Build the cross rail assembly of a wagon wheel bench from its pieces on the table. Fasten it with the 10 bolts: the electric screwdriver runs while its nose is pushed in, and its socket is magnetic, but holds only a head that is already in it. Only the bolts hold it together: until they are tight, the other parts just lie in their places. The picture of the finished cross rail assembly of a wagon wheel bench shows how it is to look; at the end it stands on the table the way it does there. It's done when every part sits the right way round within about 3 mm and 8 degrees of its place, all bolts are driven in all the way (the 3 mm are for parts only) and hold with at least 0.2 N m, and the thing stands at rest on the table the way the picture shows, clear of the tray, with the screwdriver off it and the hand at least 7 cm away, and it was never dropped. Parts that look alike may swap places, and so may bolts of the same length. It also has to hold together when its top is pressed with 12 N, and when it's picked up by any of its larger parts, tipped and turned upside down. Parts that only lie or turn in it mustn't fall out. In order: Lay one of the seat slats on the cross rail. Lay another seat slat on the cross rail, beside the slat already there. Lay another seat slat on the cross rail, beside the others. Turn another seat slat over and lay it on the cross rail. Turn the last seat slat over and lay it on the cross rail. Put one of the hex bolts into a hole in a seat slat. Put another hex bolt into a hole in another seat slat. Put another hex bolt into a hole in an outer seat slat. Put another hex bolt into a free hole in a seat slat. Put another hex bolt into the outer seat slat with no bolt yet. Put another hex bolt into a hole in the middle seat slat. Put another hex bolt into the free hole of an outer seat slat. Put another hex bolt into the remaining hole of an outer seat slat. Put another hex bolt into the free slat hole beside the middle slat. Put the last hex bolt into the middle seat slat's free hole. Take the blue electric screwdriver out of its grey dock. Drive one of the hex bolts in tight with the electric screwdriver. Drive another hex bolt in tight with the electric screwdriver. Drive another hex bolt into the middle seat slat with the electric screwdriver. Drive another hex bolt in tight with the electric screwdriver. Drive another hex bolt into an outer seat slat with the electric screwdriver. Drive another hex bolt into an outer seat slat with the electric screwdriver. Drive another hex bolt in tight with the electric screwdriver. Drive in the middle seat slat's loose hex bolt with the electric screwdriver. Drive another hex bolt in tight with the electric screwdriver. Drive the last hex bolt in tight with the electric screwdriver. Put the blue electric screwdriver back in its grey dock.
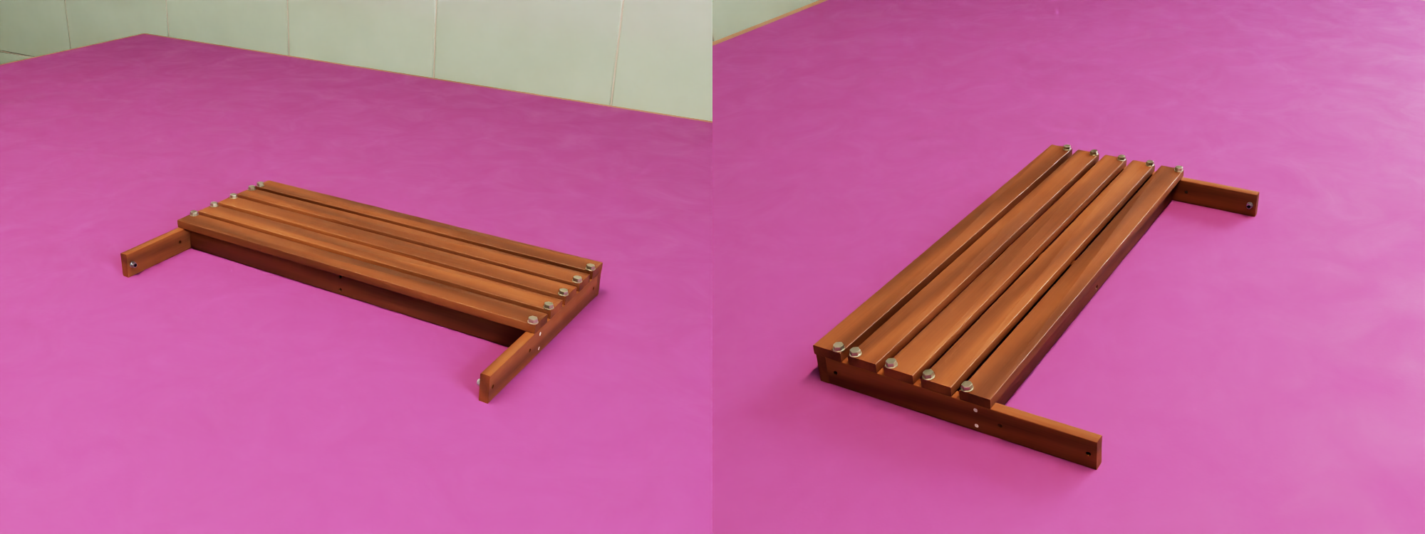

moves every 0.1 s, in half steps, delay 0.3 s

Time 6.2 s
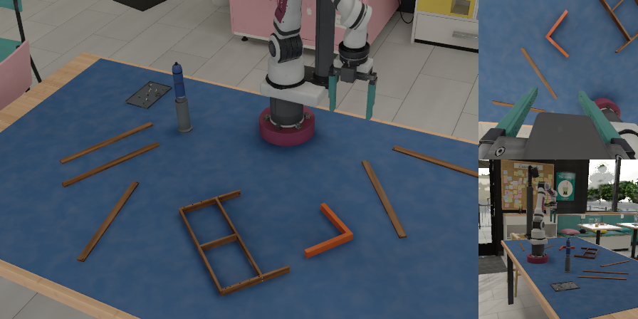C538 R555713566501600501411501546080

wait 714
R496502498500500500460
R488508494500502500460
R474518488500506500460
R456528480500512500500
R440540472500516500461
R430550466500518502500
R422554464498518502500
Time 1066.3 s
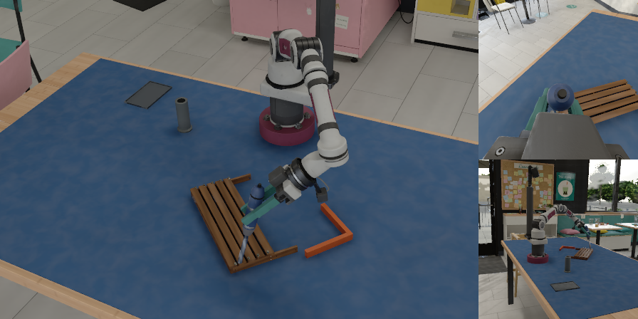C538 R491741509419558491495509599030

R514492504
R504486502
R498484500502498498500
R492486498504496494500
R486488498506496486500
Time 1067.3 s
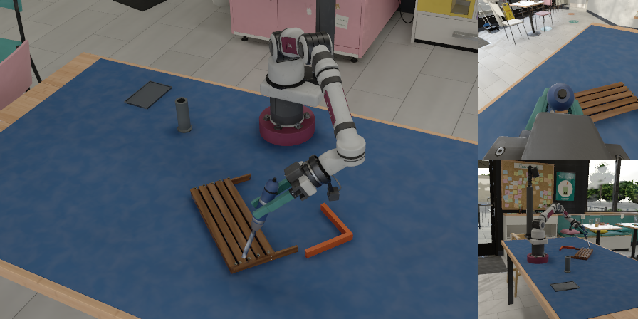C538 R492737509422561488490507599030

R474498492510490472500
R478498492508492476500
R484498494506494484500
R490500496504496490500
hold
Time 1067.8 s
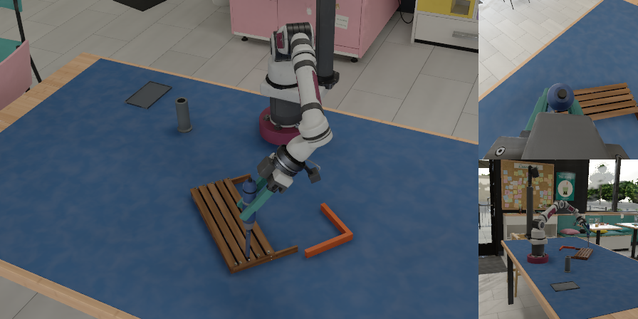C538 R486737507440579489484501599030

hold
hold
hold
R500498500
hold
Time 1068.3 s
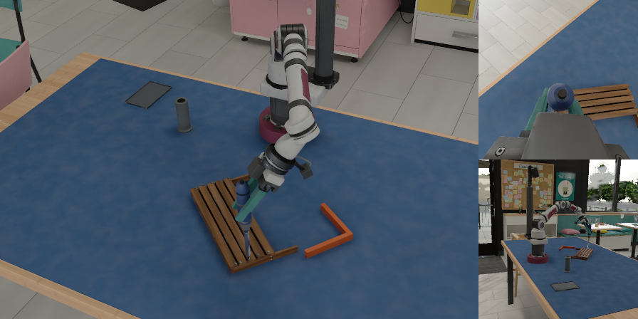C538 R485737507443582489482500598030

hold
hold
hold
hold
hold
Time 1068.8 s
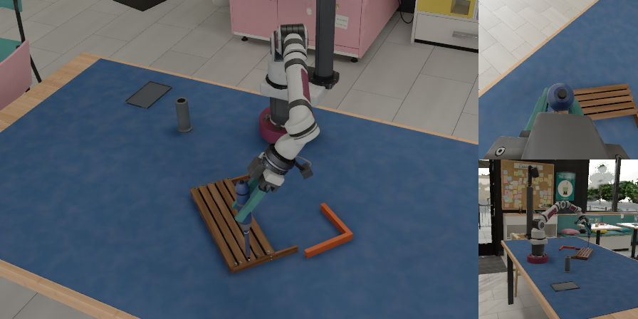C538 R485737507443582489482500598030

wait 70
R500500498
R502504498
R502506498
R502506498
R500504498
R500504500
hold
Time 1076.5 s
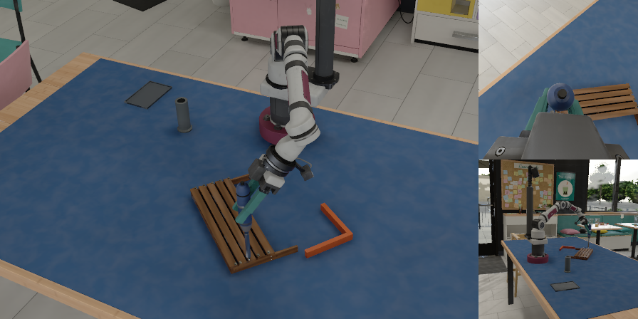C538 R485738506443582490482500598030

R500502500
R502502500
R504502502
R504500502
hold
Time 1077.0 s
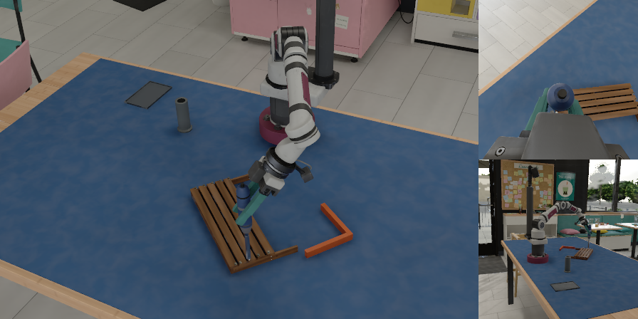C538 R485739506444582490482500598030

hold
hold
hold
hold
hold
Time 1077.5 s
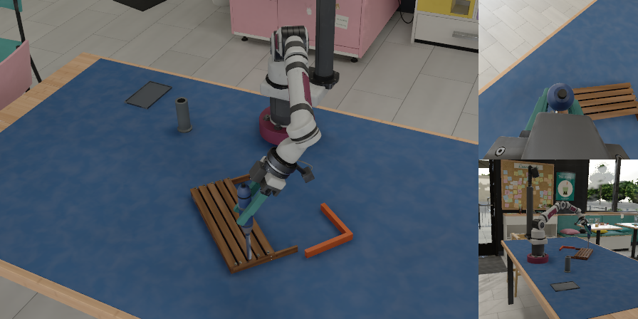C538 R485739507443582490482500598030

hold
hold
hold
hold
hold
hold
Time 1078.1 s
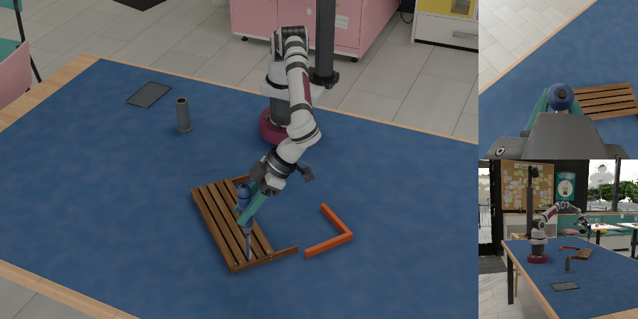C538 R485739506443582490482500598030

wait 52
R500500500
R500504500
R500506500
R500508500
hold
R500506500
R500508500
hold
hold
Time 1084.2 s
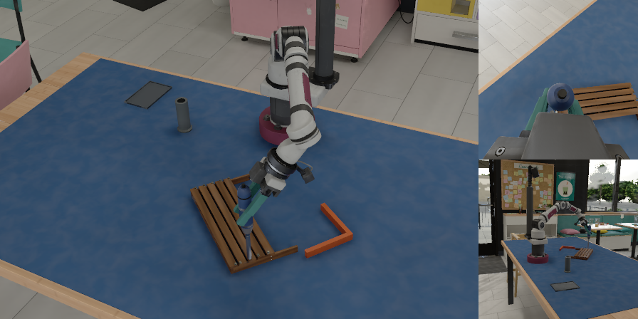C538 R485740506443582490482500598030

hold
R500508500
hold
hold
hold
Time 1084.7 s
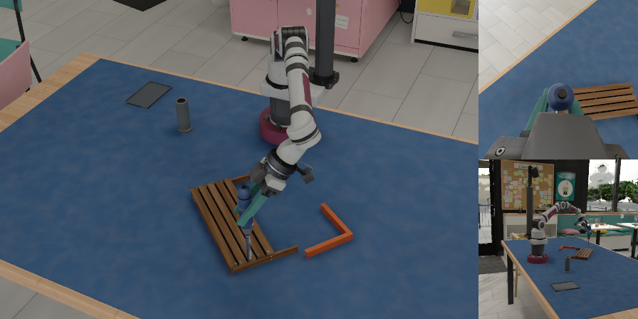C538 R485740506443582490482500598030

R500508500
hold
hold
R500508500
hold
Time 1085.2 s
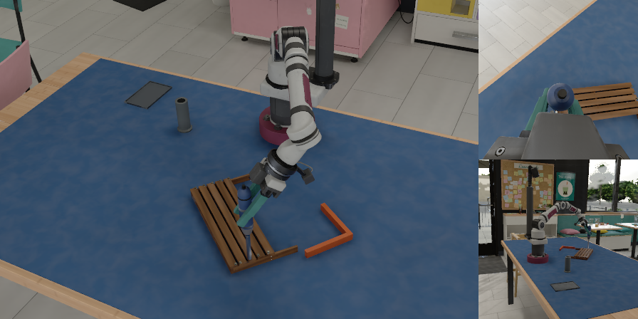C538 R485741506443582490482500598030

hold
hold
hold
R500508500
hold
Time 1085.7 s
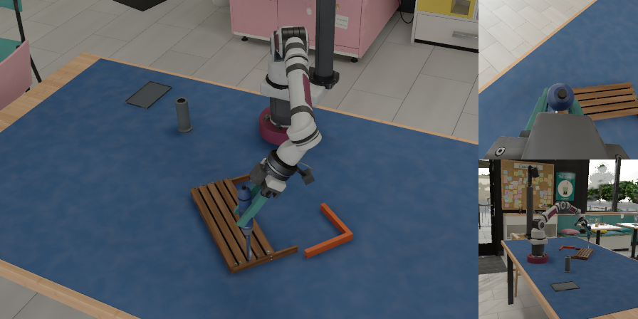C538 R485741506443582490482500598030

hold
hold
R500508500
hold
hold
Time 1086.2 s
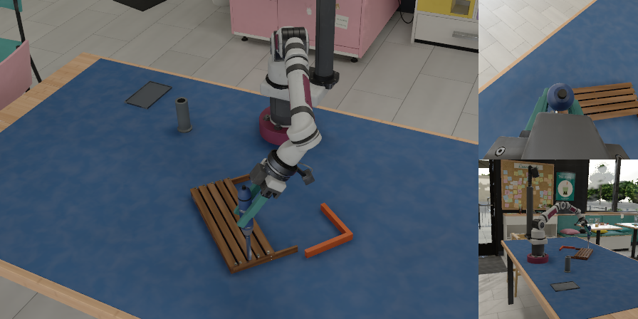C538 R485741506443582490482500598030

hold
R500508502
hold
hold
R500508500
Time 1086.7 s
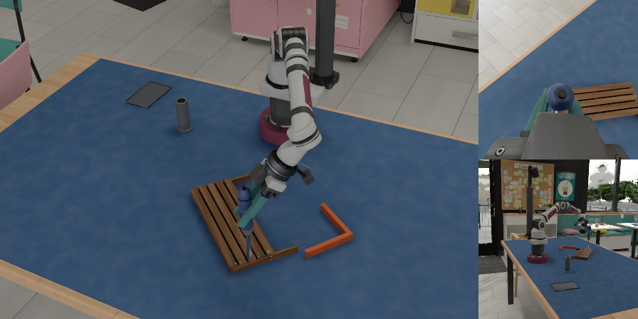C538 R485741507443581489482500598030

hold
hold
hold
R500508500
hold
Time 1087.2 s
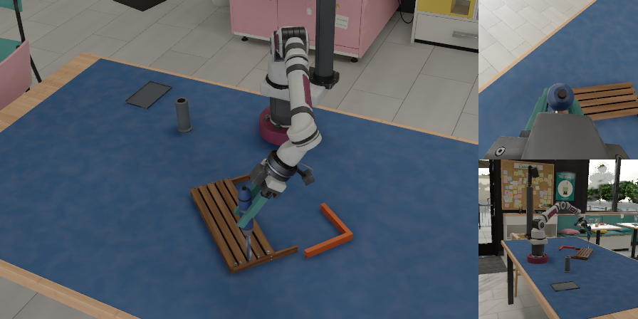C538 R485741506443581489482500598030

hold
hold
R500508500
hold
hold
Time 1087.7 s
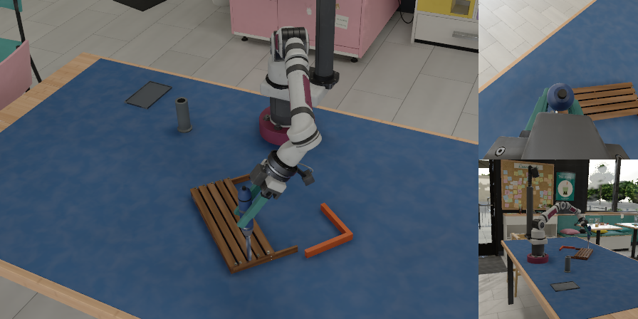C538 R485741506443581489482500598030

hold
R500508500
hold
hold
hold
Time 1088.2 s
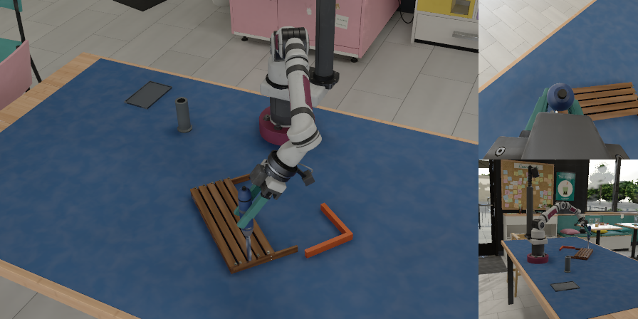C538 R485742506443581490482500598030

hold
R500508502
hold
hold
hold
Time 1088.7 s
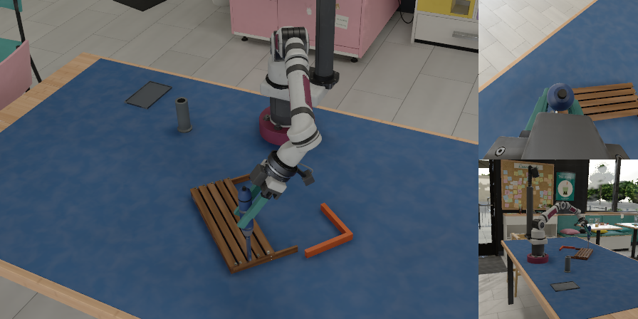C538 R485742506443581489482500598030

hold
hold
hold
hold
hold
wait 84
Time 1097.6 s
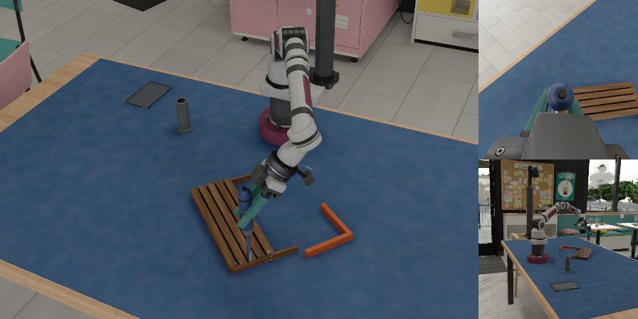C538 R486742506443581489482500598030

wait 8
R500500500
R498494502498500496500
R486498514488500486500
R474504526478500476500
R466508534476502472500
R466512534476502472500
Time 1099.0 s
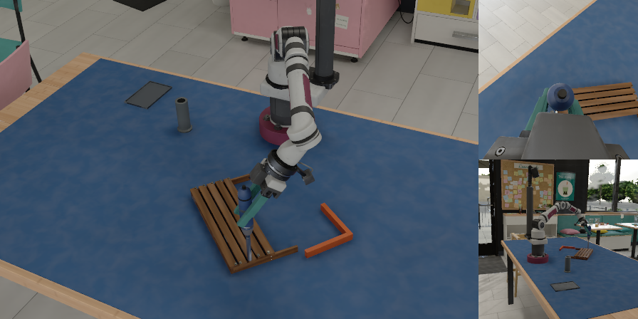C538 R484741507446583486481504598030

R466516534476500472500
R468516532478500476500
R474512526486500482500
R484506516490500488500
R492494508494500494500
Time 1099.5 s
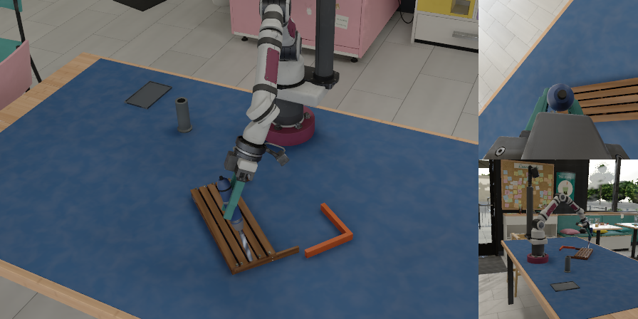C538 R476744516471589464487534593029

R498484502
R502482496502500502500
R508484492506498506500
R518484488510496514500
R526482484514494518500
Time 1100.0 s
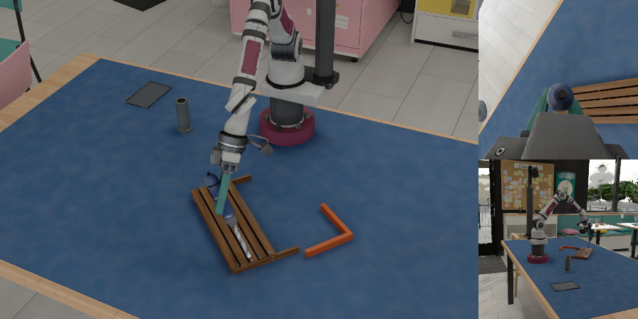C538 R473743518476588460489539592030

R532482480518494522500
R538484476520492526500
R540484474520492528500
R540486474520492526500
R538490478518492522500
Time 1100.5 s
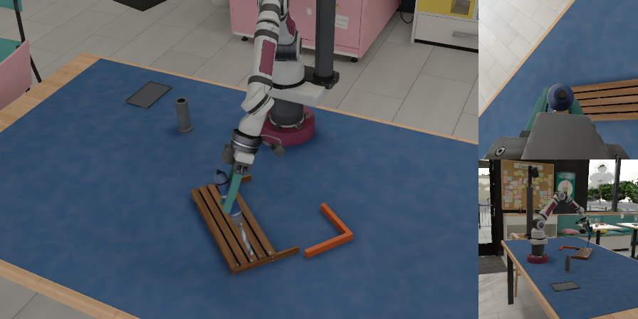C538 R481739513461588472478521595030

R534494482514492518500
R522496486510494514500
R514498490506498508500
R506500496502500504500
hold
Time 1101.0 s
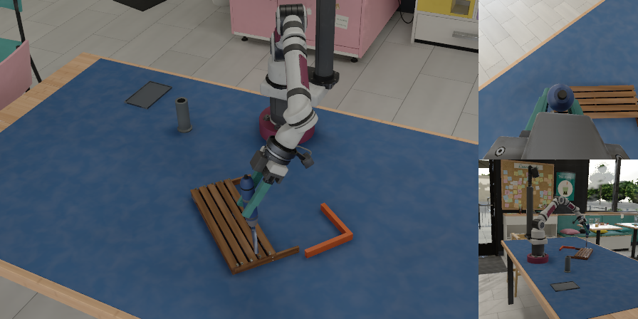C538 R490737508446582481470502595030

hold
hold
hold
hold
hold
hold
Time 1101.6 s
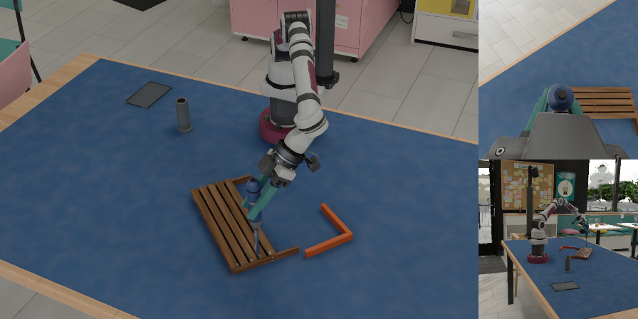C538 R490737508445581482470500595030

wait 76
R500498500500506500500
R500496500500514500500
R502496500500518500500
R502498500500520500500
R500498500500516500500
hold
hold
hold
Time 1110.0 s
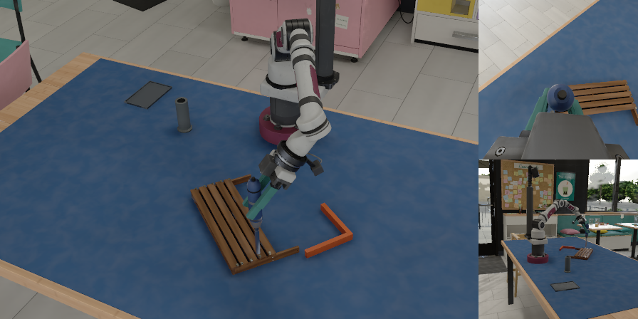C538 R491737508443582491484500599030

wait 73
R502500500
R506504500
R506506500
R504504500
R502502500
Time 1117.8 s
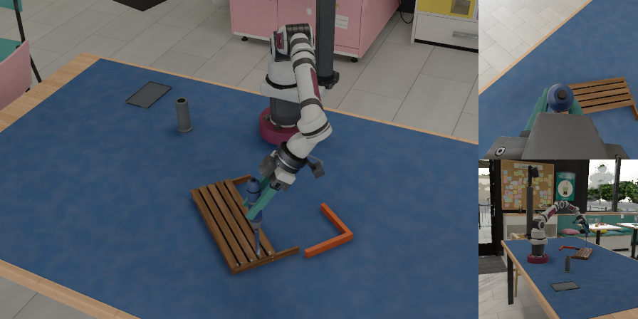C538 R491737508443582491485500599030

R500502500
R500504500
R500504500
R500504500
hold
